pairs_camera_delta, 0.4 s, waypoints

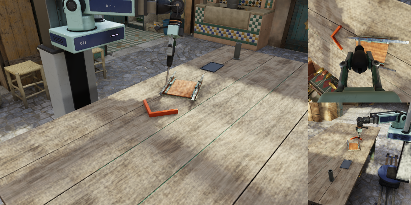R 85 -250 1287, -14 98 11, 30 -6 95, 37. Base. Camera 610, 0 -87 -50

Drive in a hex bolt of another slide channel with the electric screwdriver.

position x=+91 y=+16 z=-59 rotation rx=+16.3 ry=+2.7 rz=-4.8 grip=-37 | base forward=+0 left=+0 turn_left=+0.0
